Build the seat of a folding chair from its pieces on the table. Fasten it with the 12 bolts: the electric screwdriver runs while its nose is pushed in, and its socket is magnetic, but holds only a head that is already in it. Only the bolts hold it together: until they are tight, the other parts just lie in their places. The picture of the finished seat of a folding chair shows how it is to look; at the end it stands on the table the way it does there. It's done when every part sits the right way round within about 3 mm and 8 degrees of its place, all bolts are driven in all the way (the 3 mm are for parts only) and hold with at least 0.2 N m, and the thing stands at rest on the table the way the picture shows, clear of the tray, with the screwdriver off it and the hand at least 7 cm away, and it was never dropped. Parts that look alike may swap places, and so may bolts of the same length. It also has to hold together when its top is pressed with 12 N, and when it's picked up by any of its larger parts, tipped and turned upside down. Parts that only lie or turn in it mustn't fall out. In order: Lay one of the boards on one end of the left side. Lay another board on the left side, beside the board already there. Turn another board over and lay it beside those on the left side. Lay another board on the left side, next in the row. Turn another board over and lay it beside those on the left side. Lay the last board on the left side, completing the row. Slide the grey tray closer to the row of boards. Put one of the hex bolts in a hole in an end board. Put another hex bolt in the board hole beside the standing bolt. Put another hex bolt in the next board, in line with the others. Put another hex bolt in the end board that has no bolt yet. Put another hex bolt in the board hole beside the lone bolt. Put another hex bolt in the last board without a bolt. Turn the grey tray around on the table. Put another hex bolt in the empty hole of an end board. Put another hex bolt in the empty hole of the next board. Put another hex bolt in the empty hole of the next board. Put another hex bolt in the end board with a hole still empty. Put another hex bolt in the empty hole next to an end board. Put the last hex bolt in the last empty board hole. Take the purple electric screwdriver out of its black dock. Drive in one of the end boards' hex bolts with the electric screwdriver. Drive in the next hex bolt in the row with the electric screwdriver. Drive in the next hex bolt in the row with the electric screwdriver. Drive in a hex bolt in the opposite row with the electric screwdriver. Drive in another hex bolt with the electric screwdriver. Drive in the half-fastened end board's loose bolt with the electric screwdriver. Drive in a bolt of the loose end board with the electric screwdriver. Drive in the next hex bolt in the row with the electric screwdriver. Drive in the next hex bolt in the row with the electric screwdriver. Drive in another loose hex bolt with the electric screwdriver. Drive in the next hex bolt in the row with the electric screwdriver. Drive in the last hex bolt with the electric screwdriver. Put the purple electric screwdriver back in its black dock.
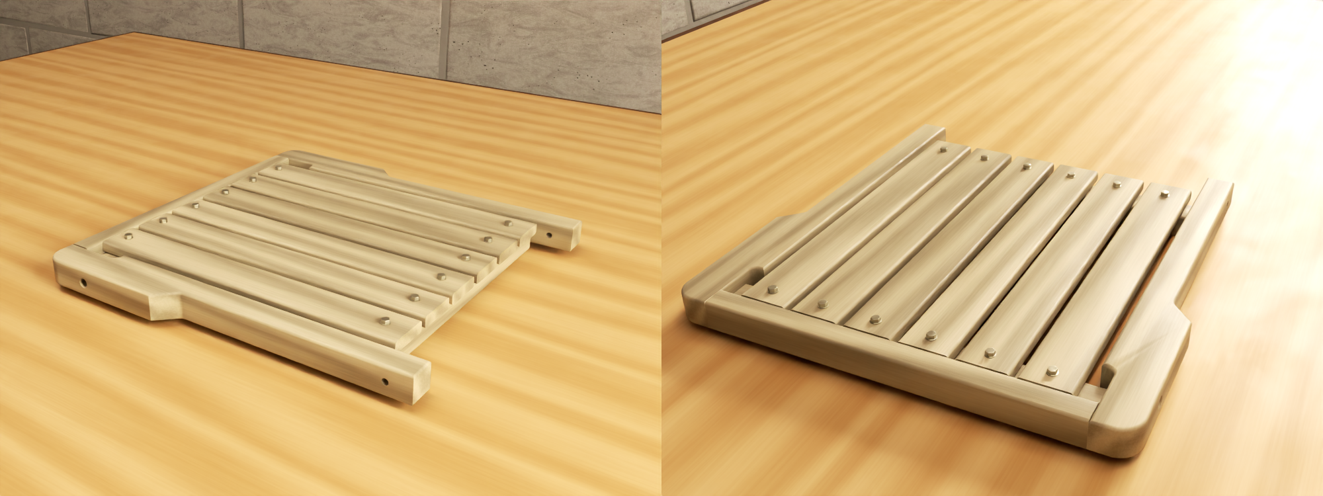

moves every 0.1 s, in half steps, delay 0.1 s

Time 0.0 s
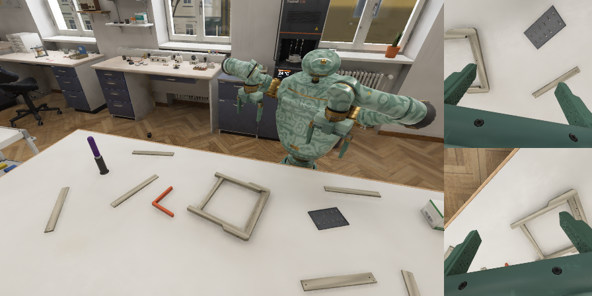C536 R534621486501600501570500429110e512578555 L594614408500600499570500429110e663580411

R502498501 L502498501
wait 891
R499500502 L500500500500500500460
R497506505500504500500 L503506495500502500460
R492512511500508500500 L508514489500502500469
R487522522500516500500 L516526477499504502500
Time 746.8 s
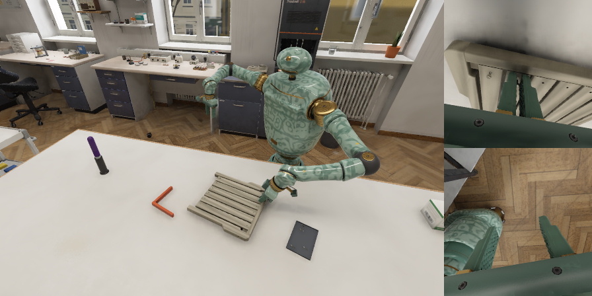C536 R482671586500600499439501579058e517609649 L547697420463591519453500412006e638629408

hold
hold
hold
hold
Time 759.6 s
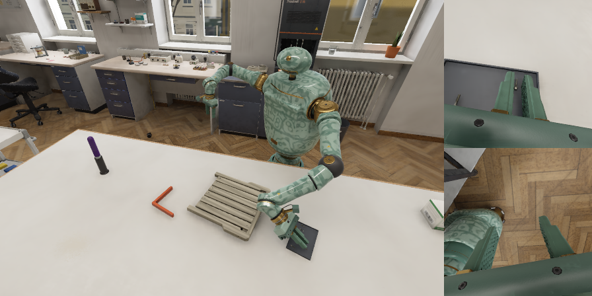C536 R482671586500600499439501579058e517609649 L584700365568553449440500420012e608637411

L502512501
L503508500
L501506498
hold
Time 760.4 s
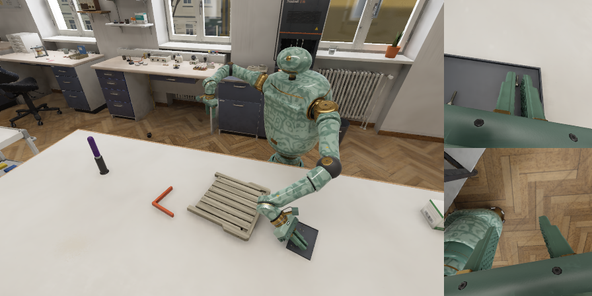C536 R482671586500600499439501579058e517609649 L584702365567553448440499420006e607638412

hold
L502498501
L502492501
L500484500
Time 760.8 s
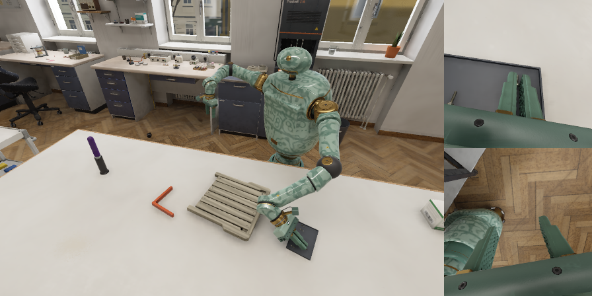C536 R482671586500600499439501579058e517609649 L584702365568553449440500420006e608637411

L498476503500500503500
L493470510505500506500
L486468517511500512500
L475470529517498521500
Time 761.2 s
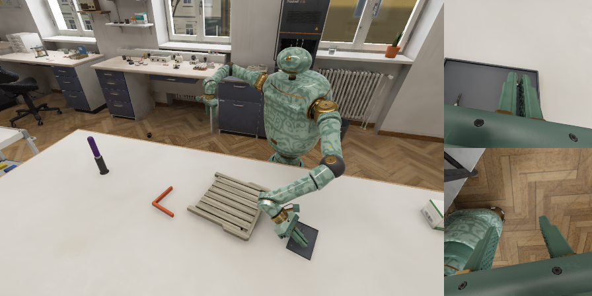C536 R482671586500600499439501579058e517609649 L583697366565557450440499420006e611633410

L464474541523498530500
L455480551530500538500
L448488561534500543500
L443492568537498548500
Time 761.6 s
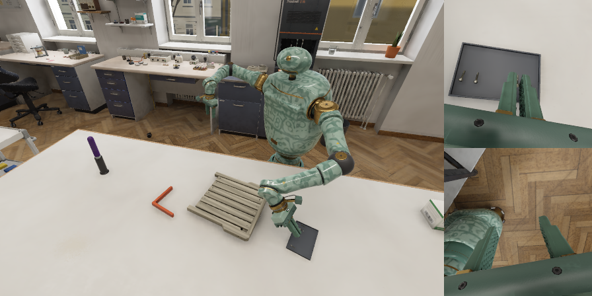C536 R482671586500600499439501579058e517609649 L574692375549578462440499420006e617628407

L444490570538498551500
L443488572538500551500
L443488572538500551500
L440486573538500551500
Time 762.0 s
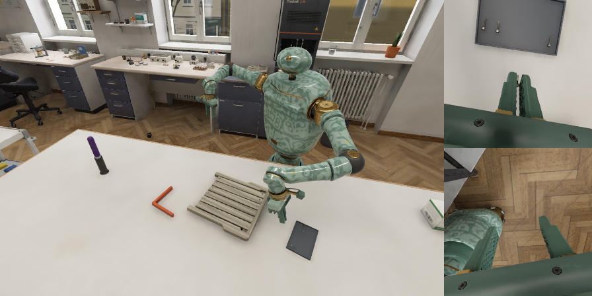C536 R482671586500600499439501579058e517609649 L562690391517598486440499420006e625627407

L441484571538500551500e536494501
L444484566536500547500
L449490559532500542500
L457502548526500535500
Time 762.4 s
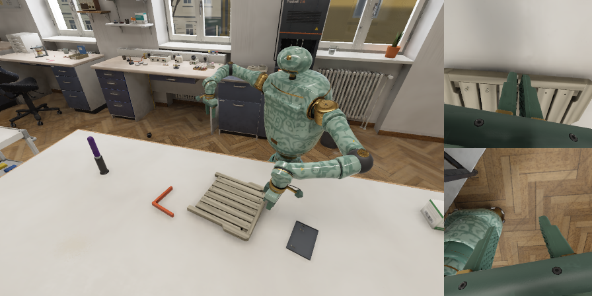C536 R482671586500600499439501579058e517608649 L549687406480597515441500420006e632627407

L466514535521500526500
L477522523513500516500
L486526512506500509500
L494524505
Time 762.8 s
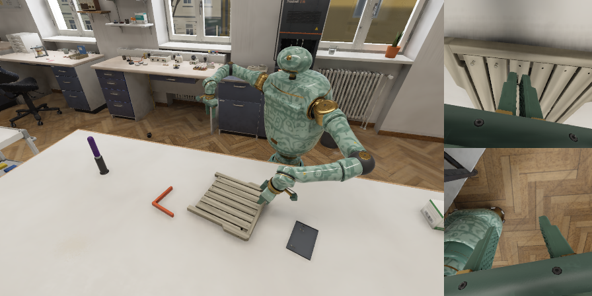C536 R482671586500600499439501579058e517608649 L543690412467591524440500420006e632630408

L497516500
L500508500
hold
hold
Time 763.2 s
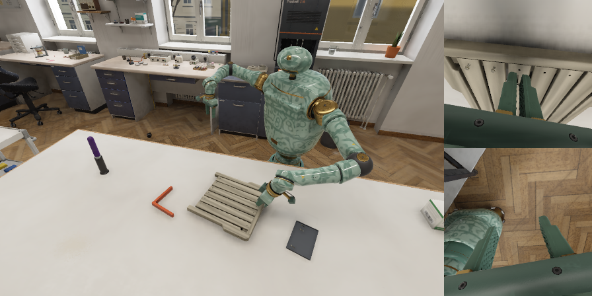C536 R482671586500600499439501579058e517608649 L543694412467591525440500420006e632631408

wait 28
L498500499
L497504498
L498506499
L501506498
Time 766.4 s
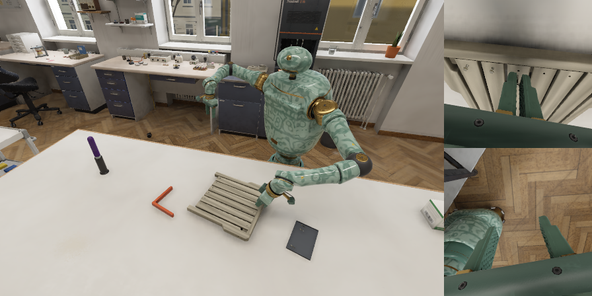C536 R482671586500600499439501579058e517608649 L542694412467591525440500420006e631631408

L503506500
L502506501
L500508500
L501508498
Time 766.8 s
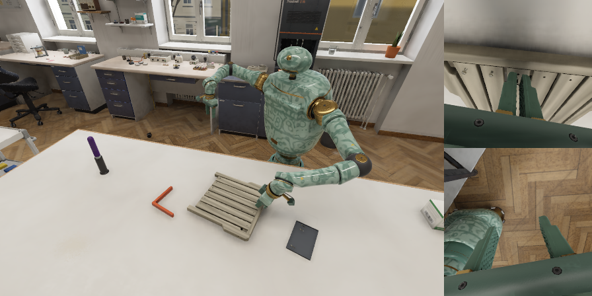C536 R482671586500600499439501579058e517608649 L542696412466591525440500420006e631632408

L503508500
hold
hold
hold
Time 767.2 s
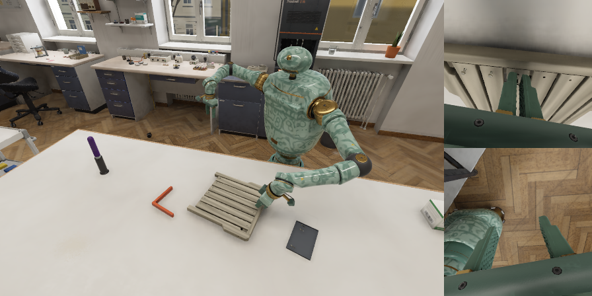C536 R482671586500600499439501579058e517608649 L542696412466591525440499420006e632632408

hold
hold
hold
hold
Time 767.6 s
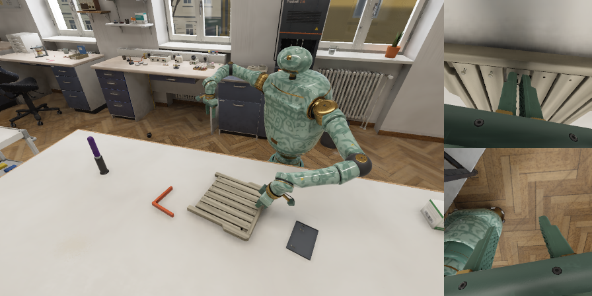C536 R482671586500600499439501579058e517608649 L542696412466591525440499420006e632632408

hold
hold
L503506500
hold
L504506498
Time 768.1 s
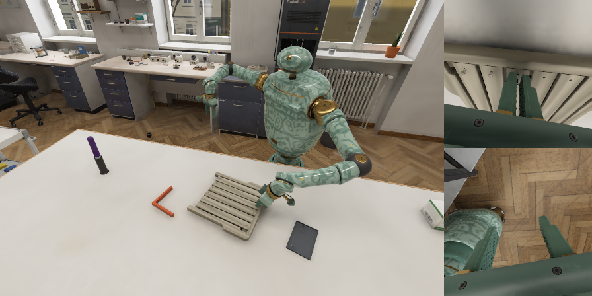C536 R482671586500600499439501579058e517608649 L543696412466591525440500420006e632632408

hold
L501506498
hold
L498506499
L499506502
L500506503
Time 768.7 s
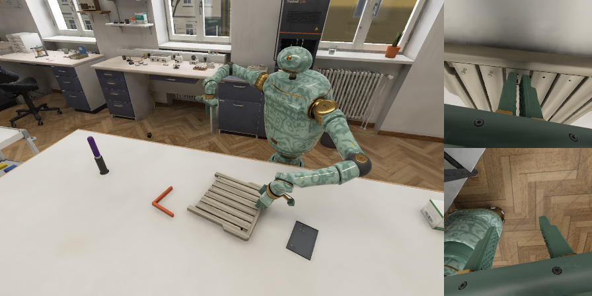C536 R482671586500600499439501579058e517608649 L542696411466591525440500420006e631632408

L502504504
hold
L504506505
L505506503
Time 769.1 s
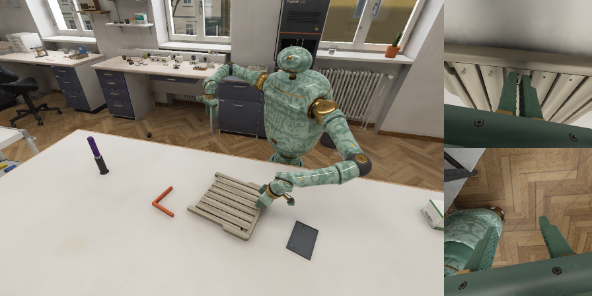C536 R482671586500600499439501579058e517608649 L542696412466591524441499420006e632632408

L506506502
L506504499
L507506497
L507506497
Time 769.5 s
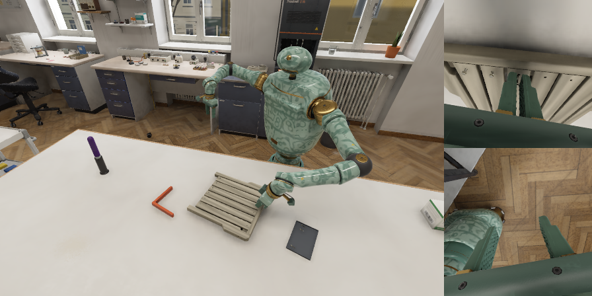C536 R482671586500600499439501579058e518608649 L543696412466591525440499420006e632632408

L503506495
L502506494
L503504500
L503500502
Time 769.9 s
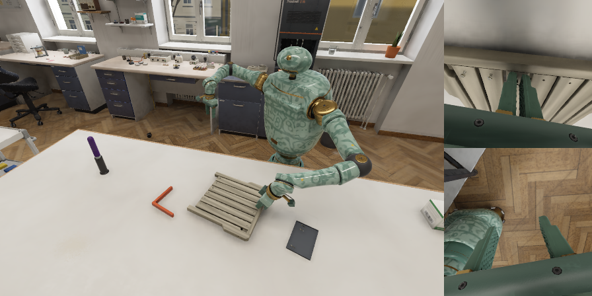C536 R482671586500600499439501579058e518608649 L543697411467591525440500420006e632632408

L502502501
L502504501
L502506501
L502506501
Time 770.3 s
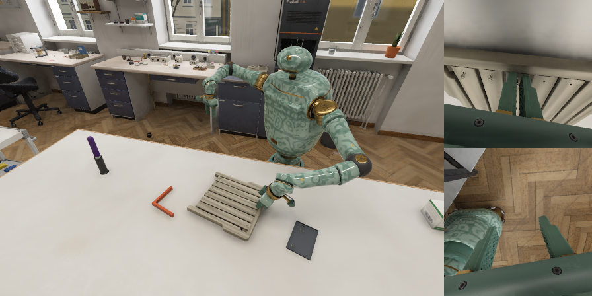C536 R482671586500600499439501579058e517608649 L543698411466591524441500420006e632632408

L502504501498500499500
L503506500
L501508498500500497500
hold
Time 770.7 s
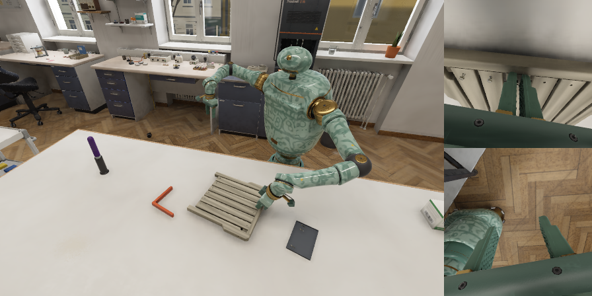C536 R482671587500600499439501579058e517608649 L543698411467591524441500420006e631632408

hold
L502506501498500499500
hold
L503504500500500497500
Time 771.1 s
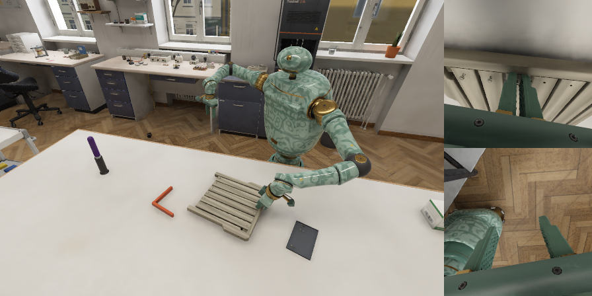C536 R482671586500600499439501579058e517608649 L543698411467592523441499420006e631632408

L500500500500500500500
hold
hold
hold
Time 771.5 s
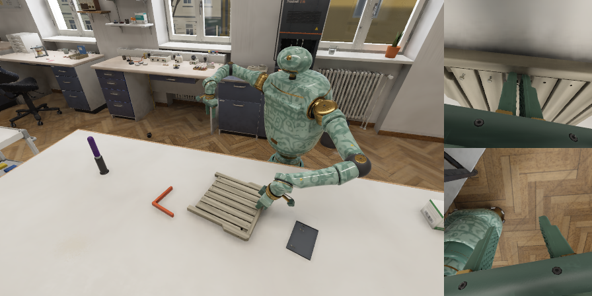C536 R482671586500600499439501579058e517608649 L543698411467592523441499420006e631632408

hold
hold
hold
hold
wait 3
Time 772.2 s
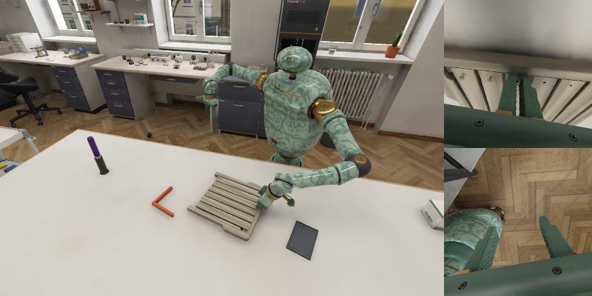C536 R482671586500600499439501579058e517608649 L543698411467592523441499420006e631632408

hold
hold
hold
hold
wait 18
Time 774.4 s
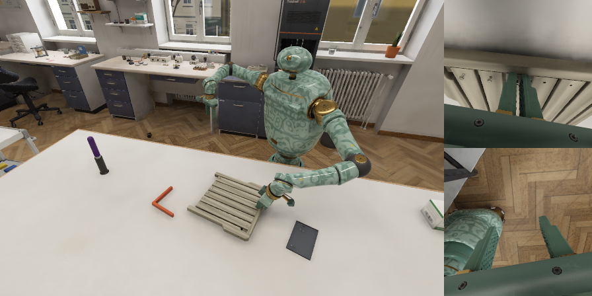C536 R482671586500600499439501579058e517608649 L543698411467592523441499420006e631632408

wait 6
L500500500500500500514
L500500500500500500509
hold
L502500501
